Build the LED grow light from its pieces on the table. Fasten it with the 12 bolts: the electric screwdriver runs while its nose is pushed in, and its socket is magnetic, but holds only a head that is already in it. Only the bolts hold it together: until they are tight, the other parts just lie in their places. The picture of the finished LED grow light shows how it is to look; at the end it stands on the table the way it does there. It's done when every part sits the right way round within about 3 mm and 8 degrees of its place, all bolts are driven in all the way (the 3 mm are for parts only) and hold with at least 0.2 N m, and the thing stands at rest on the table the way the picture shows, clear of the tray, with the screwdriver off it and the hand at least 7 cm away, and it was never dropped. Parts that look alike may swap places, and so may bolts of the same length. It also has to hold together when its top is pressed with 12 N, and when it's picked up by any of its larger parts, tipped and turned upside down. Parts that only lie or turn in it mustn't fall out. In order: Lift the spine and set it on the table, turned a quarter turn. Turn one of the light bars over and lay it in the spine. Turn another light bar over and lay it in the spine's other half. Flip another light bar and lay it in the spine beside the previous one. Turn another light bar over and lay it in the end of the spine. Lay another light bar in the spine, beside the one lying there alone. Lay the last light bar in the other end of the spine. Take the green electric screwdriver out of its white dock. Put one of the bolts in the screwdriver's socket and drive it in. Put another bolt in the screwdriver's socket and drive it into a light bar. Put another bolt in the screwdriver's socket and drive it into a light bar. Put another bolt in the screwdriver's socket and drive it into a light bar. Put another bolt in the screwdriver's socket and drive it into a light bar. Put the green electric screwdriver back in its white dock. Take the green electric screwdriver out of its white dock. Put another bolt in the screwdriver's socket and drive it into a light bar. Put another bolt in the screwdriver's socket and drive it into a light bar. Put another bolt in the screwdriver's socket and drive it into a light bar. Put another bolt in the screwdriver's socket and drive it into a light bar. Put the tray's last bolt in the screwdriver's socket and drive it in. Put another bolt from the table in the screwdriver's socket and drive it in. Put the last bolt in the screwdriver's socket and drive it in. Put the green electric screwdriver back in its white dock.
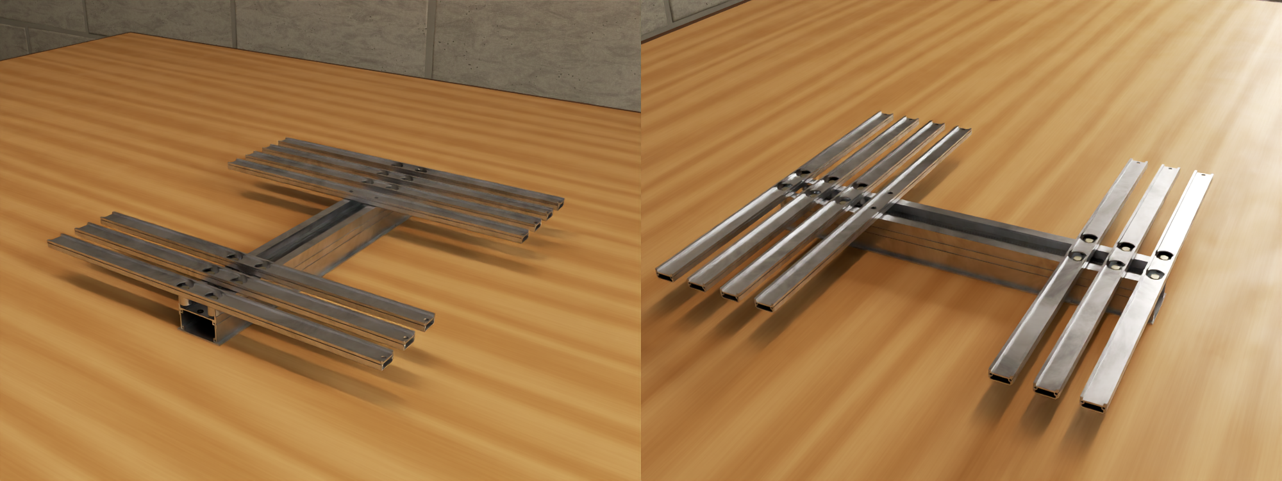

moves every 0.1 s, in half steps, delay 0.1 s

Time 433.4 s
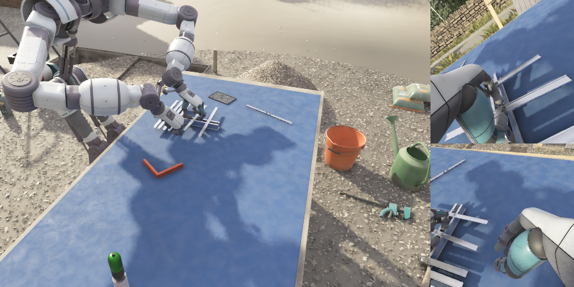C536 R457709569482582554588537472012t521542653i533574655m509574654e334636514 L479732624504600498405504530012t524465633i526419635m509445589e463634740

Lm500500505
hold
L500498500
L500496500
L500490500
L500482500e503484500
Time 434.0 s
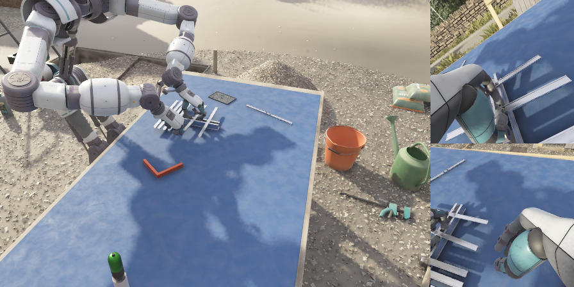C536 R457710569482582554588537472012t521542653i533574655m509574654e334636514 L479731624504600498405504530012t524464633i526419635m509445592e464634740

L500470500
L500458500
L499452502
L502454501e505470507
L502466501
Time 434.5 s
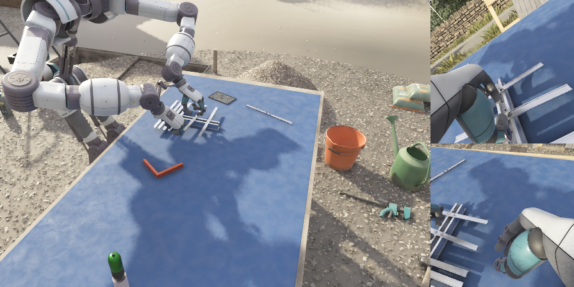C536 R457709570482582554588537472012t521542653i533574655m509574654e334636514 L479721624504600498405505529012t524464633i526419635m509445592e464628741

L501480498
hold
L500500500
hold
hold
hold
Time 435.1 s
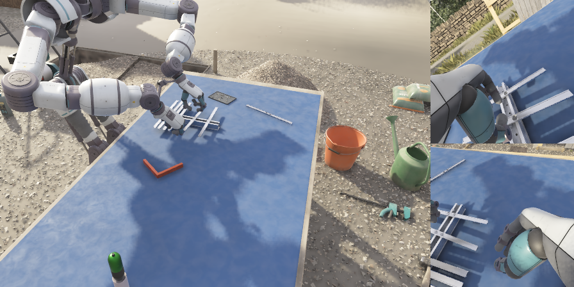C536 R457709569482582554588537472012t521542653i533574655m509574654e334636514 L479719624504600498405504530012t524464633i526419635m509445592e465626742

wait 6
L500498500
L500494503
L502490504
L504488514
L508490522
L512492536e497486534
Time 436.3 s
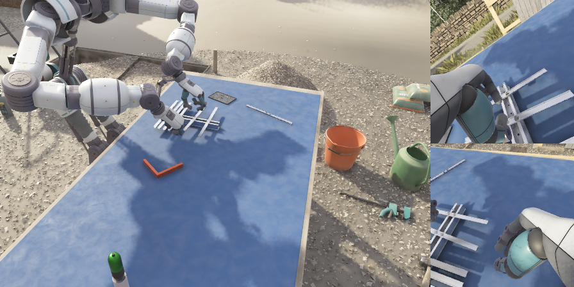C536 R457710569482582554588537472012t521542653i533574655m509574654e334636514 L480717626504600499405504530012t524464633i526419635m509445592e465625745

L516496547
L517498548
L513502544
L508502530e495492527
L506502521
